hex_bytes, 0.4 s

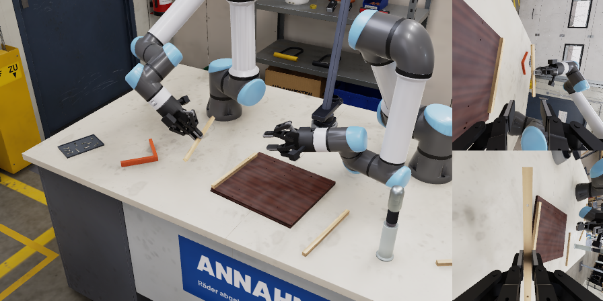R -123 894 1520, 67 72 -16, 65 -68 -34, 12. L 131 872 1427, -89 24 39, -26 -97 1, 42. Camera 1026, -1 54 84, 100 2 0

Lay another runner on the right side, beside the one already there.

925B21AEE63D9335F4FFF7FF8007FF80080080082D
